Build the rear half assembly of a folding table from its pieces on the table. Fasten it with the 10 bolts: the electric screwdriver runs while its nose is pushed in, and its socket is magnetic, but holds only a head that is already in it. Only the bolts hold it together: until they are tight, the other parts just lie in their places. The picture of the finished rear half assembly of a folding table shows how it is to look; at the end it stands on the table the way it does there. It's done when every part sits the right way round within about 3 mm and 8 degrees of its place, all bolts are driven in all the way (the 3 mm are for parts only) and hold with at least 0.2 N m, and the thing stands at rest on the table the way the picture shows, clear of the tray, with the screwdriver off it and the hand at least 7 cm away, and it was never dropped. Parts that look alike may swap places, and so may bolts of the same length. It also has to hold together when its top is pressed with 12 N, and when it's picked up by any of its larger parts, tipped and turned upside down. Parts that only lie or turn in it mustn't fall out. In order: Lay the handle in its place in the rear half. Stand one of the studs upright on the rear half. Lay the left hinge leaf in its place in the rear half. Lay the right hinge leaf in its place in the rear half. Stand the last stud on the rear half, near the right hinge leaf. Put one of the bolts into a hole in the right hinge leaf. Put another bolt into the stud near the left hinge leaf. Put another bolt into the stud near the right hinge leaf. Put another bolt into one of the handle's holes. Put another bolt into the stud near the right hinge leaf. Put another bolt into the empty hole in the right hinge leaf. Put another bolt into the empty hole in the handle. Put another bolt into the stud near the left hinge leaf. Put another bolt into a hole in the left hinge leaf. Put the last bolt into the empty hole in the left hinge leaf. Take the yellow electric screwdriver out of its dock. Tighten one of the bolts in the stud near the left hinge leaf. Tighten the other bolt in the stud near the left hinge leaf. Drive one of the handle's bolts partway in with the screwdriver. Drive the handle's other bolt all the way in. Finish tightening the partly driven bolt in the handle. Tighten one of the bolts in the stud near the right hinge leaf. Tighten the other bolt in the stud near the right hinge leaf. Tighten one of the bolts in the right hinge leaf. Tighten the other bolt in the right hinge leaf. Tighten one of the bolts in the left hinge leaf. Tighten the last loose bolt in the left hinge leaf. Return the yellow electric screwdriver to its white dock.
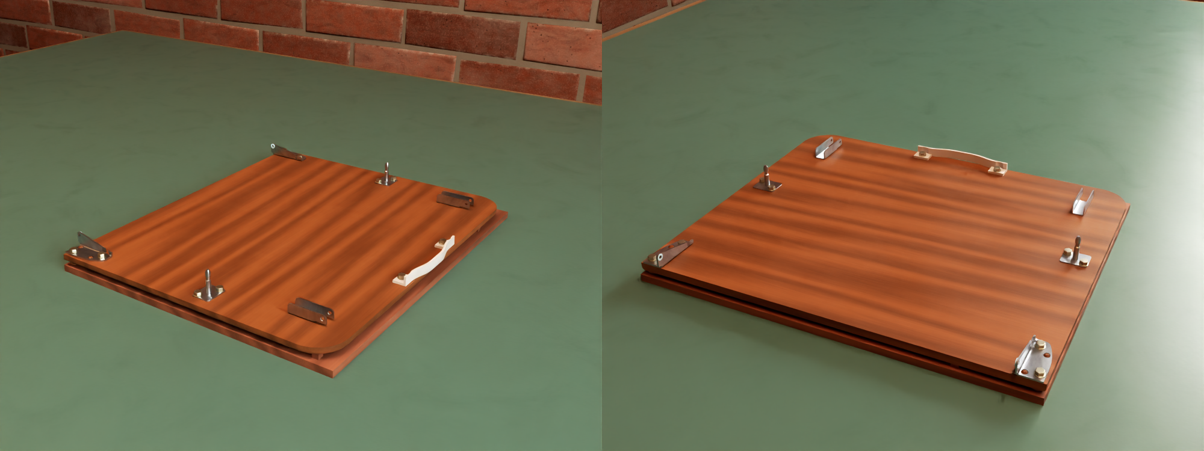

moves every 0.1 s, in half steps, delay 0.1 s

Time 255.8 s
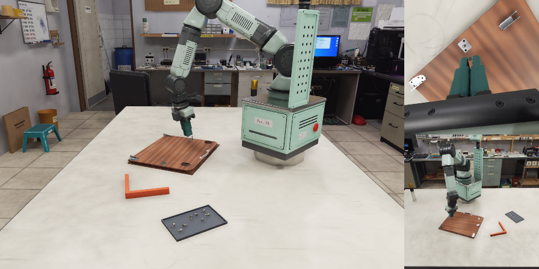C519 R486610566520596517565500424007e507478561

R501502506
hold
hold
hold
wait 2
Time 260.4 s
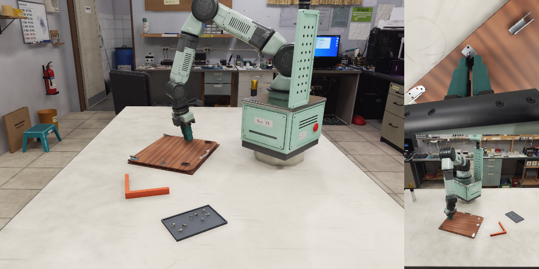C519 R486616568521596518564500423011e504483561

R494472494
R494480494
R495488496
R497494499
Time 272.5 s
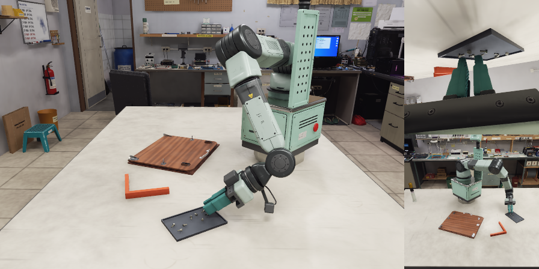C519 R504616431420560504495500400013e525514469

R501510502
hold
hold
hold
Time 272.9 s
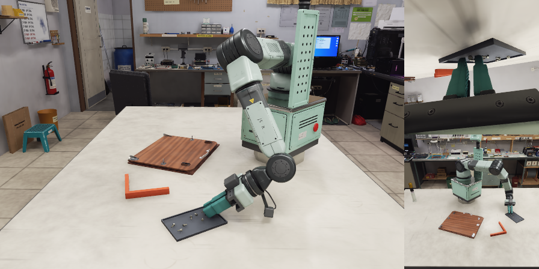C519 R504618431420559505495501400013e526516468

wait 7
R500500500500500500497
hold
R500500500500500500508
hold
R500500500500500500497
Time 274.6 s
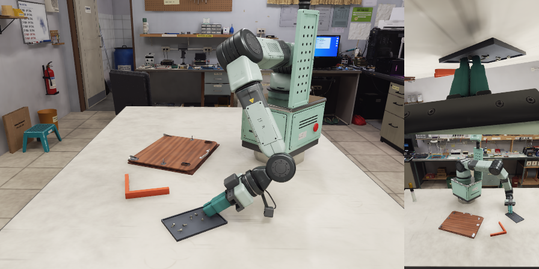C519 R504618431420559505495501400006e526516468

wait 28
R500496500499500498500
R499482498500500496500
R499472498499500489500
R497474499499500478500
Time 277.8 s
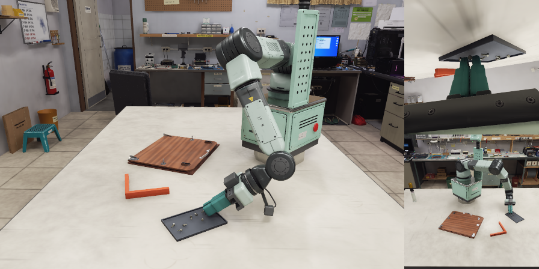C519 R504616431421561505495500400006e525514469

R498480501498498467500
R496482500498498462500
R496482502498496462500
R496482505499492464500
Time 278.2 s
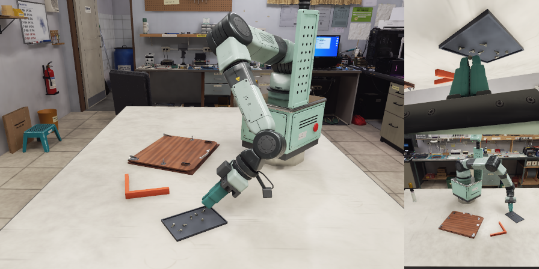C519 R503612431435576503496500400006e518505478

R495484507500486466500
R494486510501478472500
R492488515501472477500
R491492521500468484500
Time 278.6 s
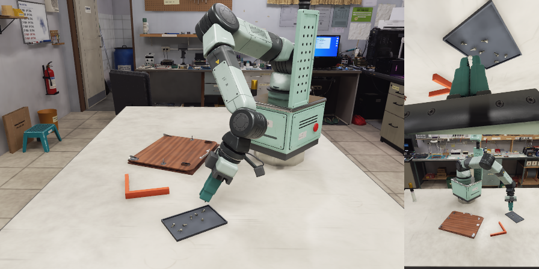C519 R502608432456590498506500400006e510499490

R492496523502466490500e475490550
R492498523502464492500
R492498523502464492500
R492498523502464492500
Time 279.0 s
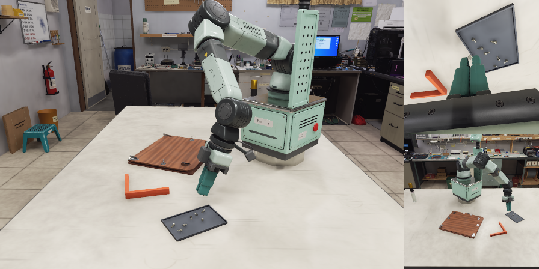C519 R500607437467594489531500405006e505496501

R492498523503464494500
R492498523503464494500
R492498523503464494500
R493498524504464495500
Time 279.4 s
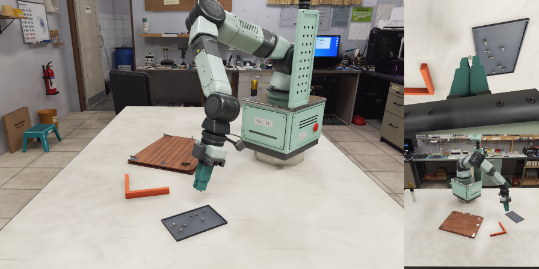C519 R499607442475595483556500417006e502493509

R493500524504462495500
R491500525506462494500
R491498525506464494500
R493498524504464495500
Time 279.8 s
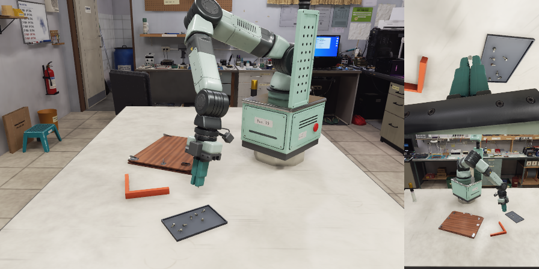C519 R497606447483597481574500433006e500492516

R491498525505462497500
R489500526507462496500
R492500527507464496500
R492500527506464499500e488516533
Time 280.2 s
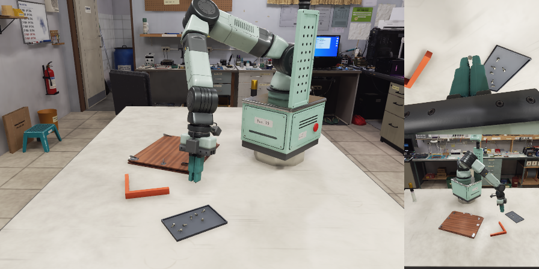C519 R495606453492598482591500459006e498493523

R491500525506462499500
R490500528508462498500
R490500528507464501500
R490500528507464501500
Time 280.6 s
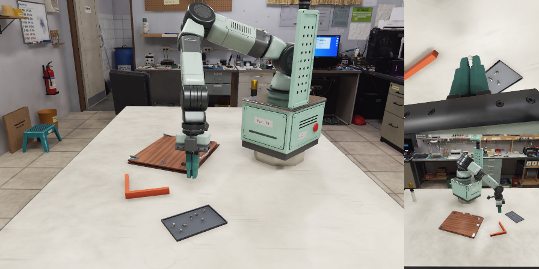C519 R493606459498599486599500486006e496496530

R491500525507464501500
R489500526507464501500
R491502525507464501500
R490502528505462502500
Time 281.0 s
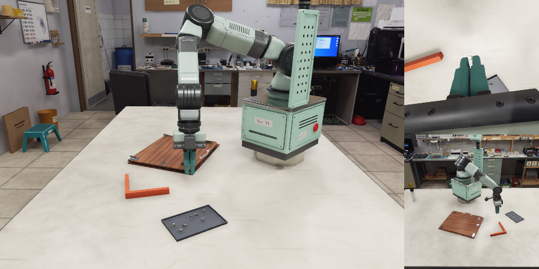C519 R491606465501600491599500513006e495497534

R487500527505464502500e496508522
R487500527506464503500
R489500526506464503500
R489502526506464503500
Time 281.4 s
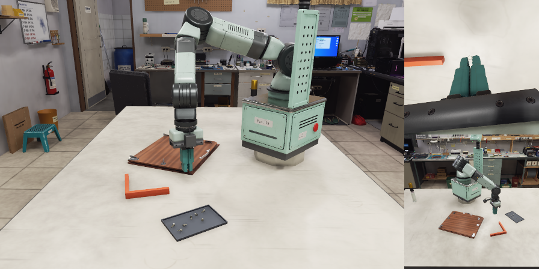C519 R489606470502600496593500536006e495499538

R487502527506462503500
R487500527505462504500
R489500526505464504500
R489502526505464504500e500502518
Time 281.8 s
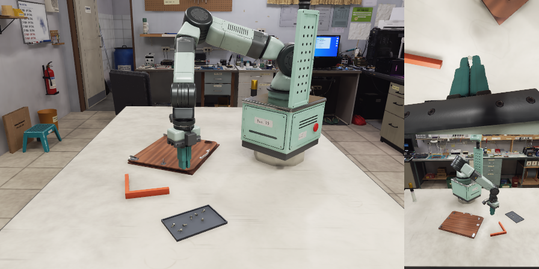C519 R486606476499600501577500564006e495498541

R488502524505464504500
R486502525503464505500
R486502525503464505500
R487502527504462507500
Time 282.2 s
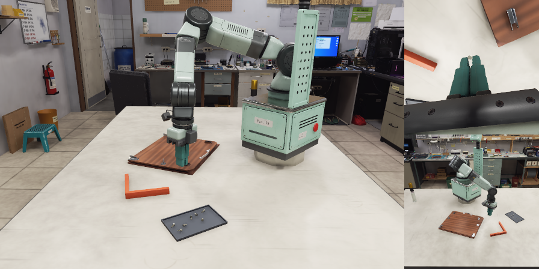C519 R484607482496600503557500582006e495498544

R487502527504464507500
R486502525503464505500
R488502524501464506500e502500526
R488502524501462506500
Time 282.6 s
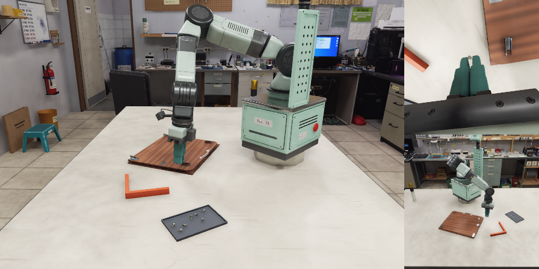C519 R481607488490599504532500595006e496496548

R486502525501462506500
R486502525501464506500
R485502524498464505500
R487502523498464505500
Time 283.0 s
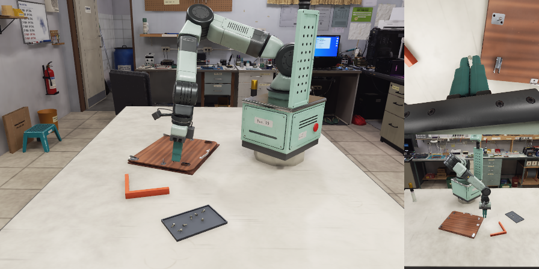C519 R478608493485599501505500600006e497496553

R488502524499464507500
R488504524499464507500
R487504523498464505500e506502533
R489502522498462505500
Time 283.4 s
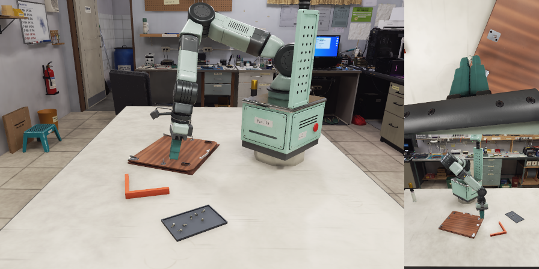C519 R476608498481598496481500598006e498494559

R489502522498462505500
R488502524498464505500
R487504523496464505500
R487504523496464505500
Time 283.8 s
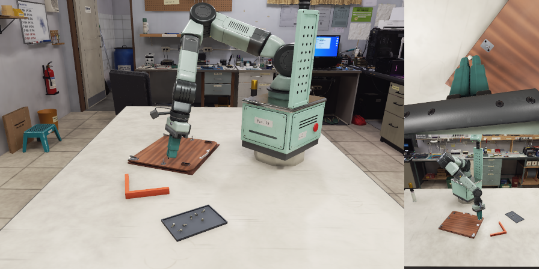C519 R473609503479597489451500587006e500494565

R489504522496464505500
R491502521496466505500e511502528
R491502521497470504500
R493502517497474504500
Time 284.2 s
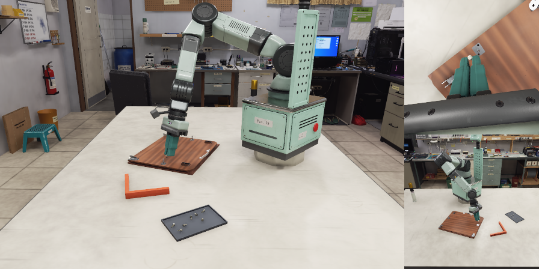C519 R471610508480596481430500571006e502493572

R494502514496480502500
R498502508498486501500
R497502504500492500500
R499500503500496500500
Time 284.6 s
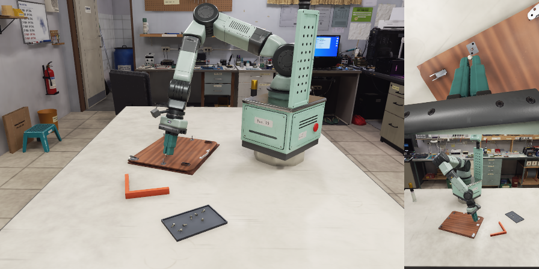C519 R470610511482595476419500559006e504494575

hold
R500500500
hold
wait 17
R499506498
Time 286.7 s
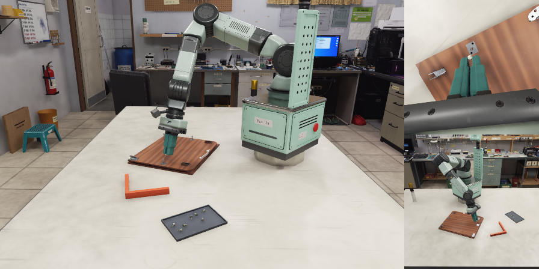C519 R469610511483595476418500558006e504494575

R495520496
R495526496
R498522496
R499514498
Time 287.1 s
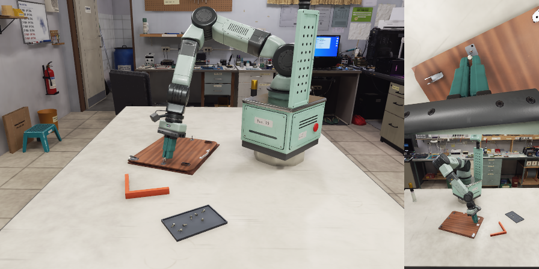C519 R469614510483595476418500558006e502497574

R500510500
R500506500
R500504500
hold
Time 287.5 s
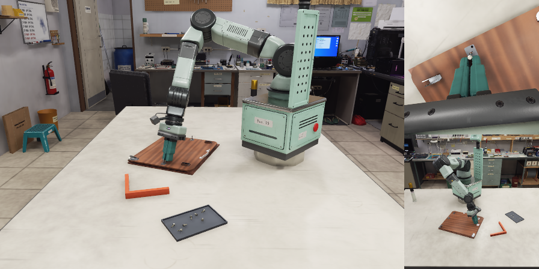C519 R469616510483595476418500558006e501499574

R500502500
R500504500
hold
hold
hold
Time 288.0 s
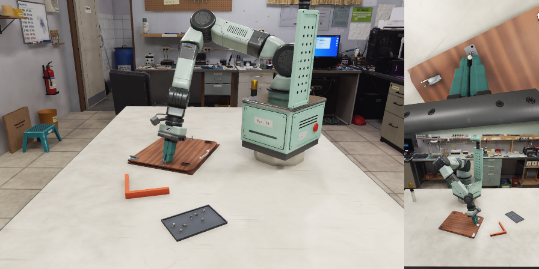C519 R469617510483595476418500558006e501499574

hold
hold
hold
Re494454438
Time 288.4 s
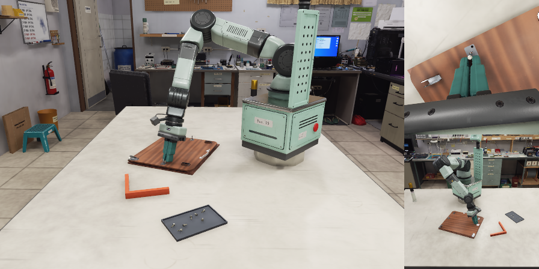C519 R469617510483595476418500558006e501499574

hold
R498500501500500500504
R501502502
hold
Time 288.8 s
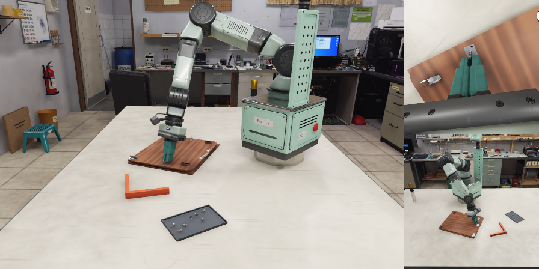C519 R469617510483595475418500558005e500493566

hold
R500496500
R500486500
R501474502
